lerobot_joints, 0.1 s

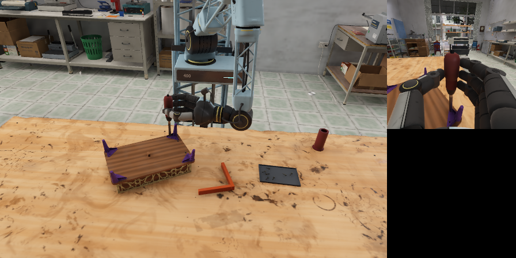R joints -21 48 0 124 -59 92 -94, 481 -92 203, -18 -98 -2, -98 18 -4, 29, tips 0 -27 175, 30 25 177, 0 26 178, -30 24 177. Torso joints 481. Camera 1359 60 702, -83 -6 -56, -8 100 2
{"j1.pos": -21.3, "j2.pos": 48.3, "j3.pos": -0.3, "j4.pos": 124.3, "j5.pos": -58.7, "j6.pos": 92.4, "j7.pos": -94.2, "grip.pos": 19, "thumb_x.pos": 0.0, "thumb_y.pos": -26.7, "thumb_z.pos": 175.4, "index_x.pos": 30.3, "index_y.pos": 24.8, "index_z.pos": 177.2, "middle_x.pos": 0.0, "middle_y.pos": 25.7, "middle_z.pos": 177.5, "ring_x.pos": -30.3, "ring_y.pos": 23.7, "ring_z.pos": 177.4, "t1.pos": 480.9}

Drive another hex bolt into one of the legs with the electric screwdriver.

{"j1.pos": -21.3, "j2.pos": 48.6, "j3.pos": -0.3, "j4.pos": 124.2, "j5.pos": -58.7, "j6.pos": 92.3, "j7.pos": -94.1, "grip.pos": 9, "thumb_x.pos": 0.0, "thumb_y.pos": -6.9, "thumb_z.pos": 168.4, "index_x.pos": 30.3, "index_y.pos": 13.9, "index_z.pos": 173.6, "middle_x.pos": 0.0, "middle_y.pos": 15.8, "middle_z.pos": 175.2, "ring_x.pos": -30.3, "ring_y.pos": 13.5, "ring_z.pos": 173.8, "t1.pos": 480.9}
